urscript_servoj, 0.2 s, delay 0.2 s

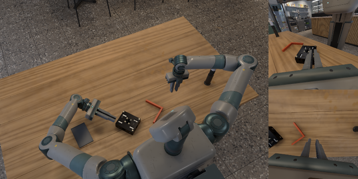R joints 91 64 -95 127 88 -87 -107, 473 -329 177, 0 0 -100, -17 -98 0, 21. L joints 59 34 -79 76 -42 89 -98, 489 88 99, -67 -67 -33, -72 68 9, 8. Torso joints 700. Base. Camera -162 278 1403, 50 -26 -83, -45 -90 1
servoj([1.5931, 1.1222, -1.6541, 2.2144, 1.5383, -1.5133, -1.8746]) # right
rq_move(213) # right
servoj([1.0361, 0.5958, -1.3767, 1.3187, -0.7406, 1.5594, -1.7018]) # left
rq_move(239) # left
set_torso([0.700])
set_base([0.000, 0.000, 0.0000])

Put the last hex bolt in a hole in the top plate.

servoj([0.9799, 0.5372, -1.3522, 1.2245, -0.7200, 1.6138, -1.8377]) # left
rq_move(255) # left
set_base([0.000, 0.000, -0.0003])
